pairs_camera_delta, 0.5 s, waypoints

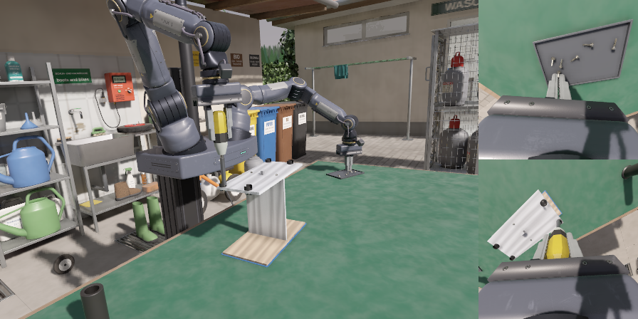R -47 -61 761, 7 97 22, -91 16 -39, 33. L 531 43 1509, 6 96 26, -98 11 -16, 2. Base. Camera 436, -7 -97 -23

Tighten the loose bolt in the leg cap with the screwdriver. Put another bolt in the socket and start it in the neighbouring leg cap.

R: position x=+1 y=+4 z=+1 rotation rx=+0.3 ry=+0.0 rz=+0.0 grip=-33 | L: position x=-1 y=-10 z=-2 rotation rx=+0.1 ry=+0.0 rz=+0.0 grip=-2 | base forward=+0 left=-1 turn_left=+0.0
